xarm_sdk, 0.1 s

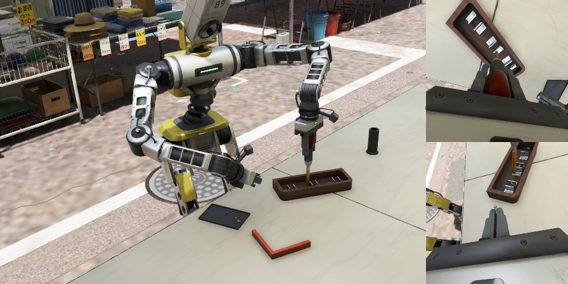R 481 -36 95, -20 78 -60, 97 25 0, 2. L 508 163 162, 2 0 -100, 34 -94 0, 34. Base. Camera 1668 -807 930, -80 41 -43, 48 87 -6
right.set_servo_cartesian([480.8, -35.6, 94.9, 179.8, -53.1, 104.5])
right.set_gripper_position(16)
left.set_servo_cartesian([507.7, 162.6, 162.1, 179.9, -0.9, 19.9])
left.set_gripper_position(266)
base.move(0.0, 0.0, 0.0)

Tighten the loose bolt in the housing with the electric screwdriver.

right.set_servo_cartesian([480.9, -35.6, 94.9, 179.8, -53.1, 104.5])
right.set_gripper_position(28)
left.set_servo_cartesian([507.3, 162.8, 161.0, 179.9, -0.6, 19.9])
left.set_gripper_position(190)
